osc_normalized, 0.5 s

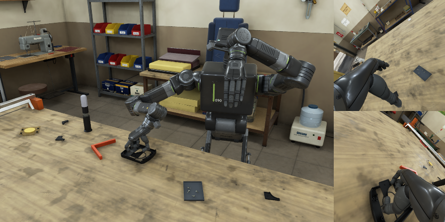R 473 -375 37, 5 3 -100, 46 -89 0, 25, tips 16 19 107, 17 74 108, 6 45 63, -10 43 56, -22 42 51. L 552 35 382, 0 0 -100, -100 0 0, 96, tips 15 12 123, 21 -106 124, 4 -106 125, -13 -107 122, -28 -104 102. Base. Camera 1535 84 734, -88 -26 -39, -28 96 -2

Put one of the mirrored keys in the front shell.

[0.002, -0.004, -0.006, -0.004, -0.001, -0.009, 0.80, 0.000, 0.000, 0.000, 0.000, 0.000, 0.000, 0.000, 0.000, 0.000, 0.000, 0.000, 0.000, 0.000, 0.000, 0.000, 0.000, 0.000, 0.000, 0.000, 0.000, 0.000, -1.00, 0.000, 0.000, 0.000, 0.000, 0.000, 0.000, 0.000, 0.000, 0.000, 0.000, 0.000, 0.000, 0.000, 0.000, 0.000, 0.000, 0.000, 0.000]
